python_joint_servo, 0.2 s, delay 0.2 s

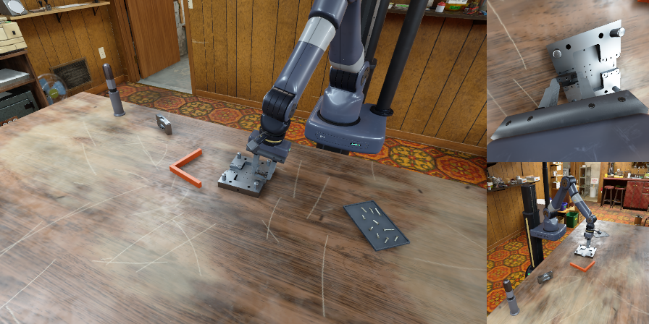R joints 15 43 89 -11 45 -10, 502 -151 802, 1 -14 -99, 4 -99 14, 38. Torso joints 430. Base. Camera 1113 52 1318, -74 -32 -60, -41 91 2
arm.servo_j([0.266, 0.752, 1.557, -0.189, 0.793, -0.179])
arm.gripper.move(0.038)
torso.move(0.430)
base.move(0.000, 0.000, 0.000)

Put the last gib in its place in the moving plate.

arm.servo_j([0.265, 0.758, 1.555, -0.189, 0.788, -0.178])
arm.gripper.move(0.001)
